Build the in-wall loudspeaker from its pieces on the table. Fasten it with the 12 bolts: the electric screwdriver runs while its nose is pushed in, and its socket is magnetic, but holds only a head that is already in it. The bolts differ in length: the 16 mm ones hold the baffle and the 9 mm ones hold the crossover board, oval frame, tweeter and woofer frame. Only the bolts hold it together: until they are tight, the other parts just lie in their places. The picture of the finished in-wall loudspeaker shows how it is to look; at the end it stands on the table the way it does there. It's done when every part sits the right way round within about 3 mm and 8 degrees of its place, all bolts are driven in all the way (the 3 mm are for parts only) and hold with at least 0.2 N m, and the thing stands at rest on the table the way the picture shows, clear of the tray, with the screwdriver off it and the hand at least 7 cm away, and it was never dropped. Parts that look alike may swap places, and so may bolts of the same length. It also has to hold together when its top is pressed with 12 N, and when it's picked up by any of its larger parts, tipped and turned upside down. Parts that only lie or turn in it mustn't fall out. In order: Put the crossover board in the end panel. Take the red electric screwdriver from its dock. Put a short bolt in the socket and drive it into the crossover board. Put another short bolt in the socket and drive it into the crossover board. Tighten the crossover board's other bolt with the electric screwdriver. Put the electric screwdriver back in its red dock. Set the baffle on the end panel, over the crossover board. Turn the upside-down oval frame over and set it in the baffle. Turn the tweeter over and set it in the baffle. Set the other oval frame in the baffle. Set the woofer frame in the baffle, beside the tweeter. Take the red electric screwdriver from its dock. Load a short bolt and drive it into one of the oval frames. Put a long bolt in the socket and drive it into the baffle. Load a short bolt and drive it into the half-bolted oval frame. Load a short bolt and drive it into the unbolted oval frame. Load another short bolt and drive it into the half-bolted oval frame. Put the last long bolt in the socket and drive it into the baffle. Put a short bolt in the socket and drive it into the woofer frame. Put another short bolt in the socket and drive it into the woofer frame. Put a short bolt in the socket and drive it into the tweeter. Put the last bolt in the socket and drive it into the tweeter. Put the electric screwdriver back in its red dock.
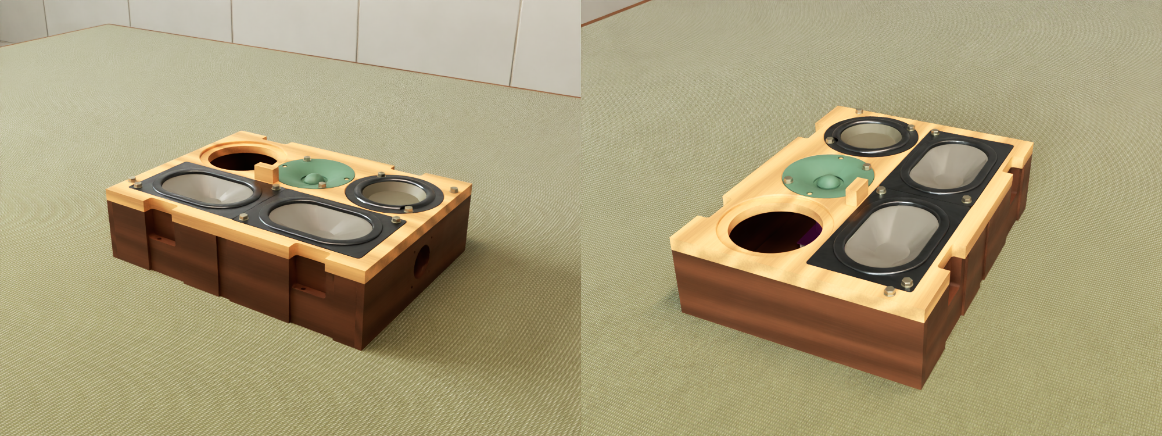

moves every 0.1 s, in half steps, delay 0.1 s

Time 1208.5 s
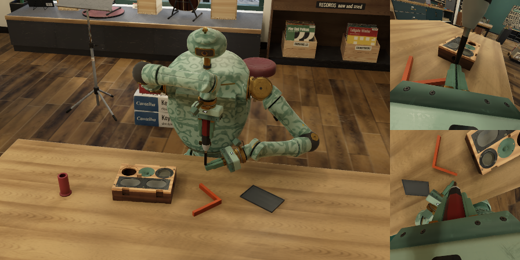C530 R511714604500600501408500538032e451664642 L512749604406523476474498597002e627747651

R499498502500500500500
hold
hold
hold
R499496502499500502490
hold
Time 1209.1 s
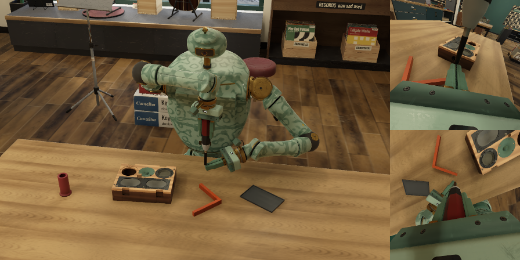C530 R511714604501600501408500538032e451664642 L512749604406523476474498597002e627747651

R499494502
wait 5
L501500503500500500514
L501500503498500499508
R499496502500500500500
L500498500500500500500
